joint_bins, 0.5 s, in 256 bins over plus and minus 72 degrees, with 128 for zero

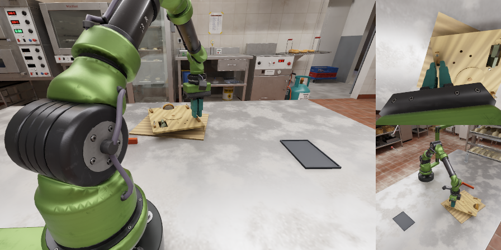R joints 21 43 2 81 -20 66 -56, 474 -176 58, 0 0 -100, -32 95 0, 11. Camera -174 -122 314, 90 -2 -43, -3 -100 -1

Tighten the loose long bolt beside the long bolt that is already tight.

138 128 144 131 116 127 64 30
